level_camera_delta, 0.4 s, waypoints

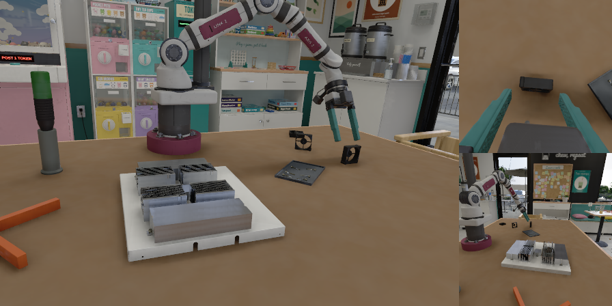R 369 224 930, 19 86 -46, -90 -3 -44, 68. Camera 298, 2 30 95, 100 -5 0

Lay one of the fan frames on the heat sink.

R506548482500500500500
